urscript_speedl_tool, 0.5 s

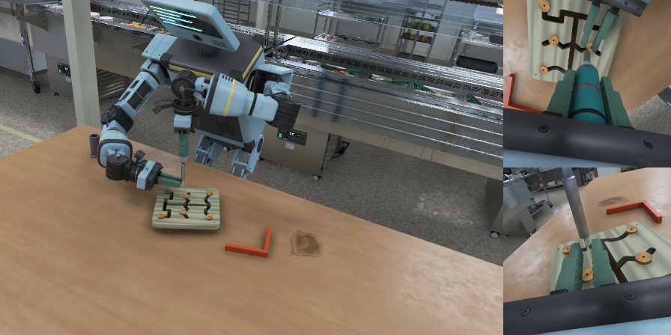R -172 734 1133, 99 13 -9, -9 0 -100, 13. L -156 596 1131, 0 100 0, -5 0 100, 30. Base. Camera 838, 5 50 87, 99 -11 0

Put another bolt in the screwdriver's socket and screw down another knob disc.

speedl(in_tool([0.054, -0.008, -0.142, -0.07, -0.17, 0.02]), a=5) # right
rq_move(226) # right
speedl(in_tool([0.034, -0.071, 0.009, 0.01, 0.01, -0.71]), a=5) # left
rq_move(252) # left
set_base([0.000, 0.000, 0.000])
